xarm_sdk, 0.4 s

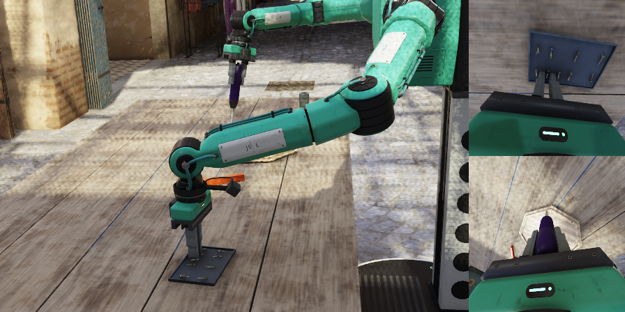R 603 -243 201, 14 19 -97, -70 -68 -23, 33. L 558 673 15, 0 0 -100, 17 99 0, 10. Base. Camera 268 1773 589, 17 -94 -31, -99 -16 -5
right.set_servo_cartesian([603.5, -242.9, 200.6, -166.4, 2.2, -45.2])
right.set_gripper_position(258)
left.set_servo_cartesian([557.6, 672.9, 15.1, -179.8, 0.2, 170.2])
left.set_gripper_position(76)
base.move(0.0, 0.0, 0.0)

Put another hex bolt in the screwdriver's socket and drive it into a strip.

right.set_servo_cartesian([616.3, -224.9, 204.3, -172.9, 1.2, -45.4])
right.set_gripper_position(181)
left.set_servo_cartesian([557.8, 674.0, 13.5, -179.7, 0.0, 170.3])
left.set_gripper_position(77)
